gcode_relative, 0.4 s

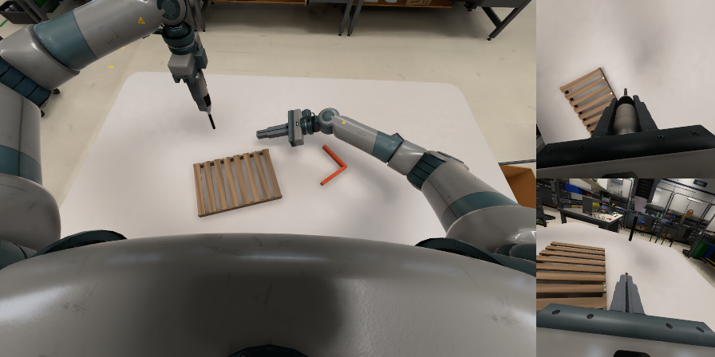R 592 44 86, 2 94 -34, 100 1 10, 2. L 588 214 253, 0 0 -100, 100 -3 0, 36. Base. Camera 117 2 709, 42 1 -91, 2 -100 0

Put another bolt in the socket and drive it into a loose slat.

T1 G91 G1 X-3.3 Y89.1 Z6.5 A9.5 B3.0 C-0.7 S4.4
T2 G91 G1 X0.0 Y0.3 Z-0.1 A0.0 B0.0 C0.0 S0.4
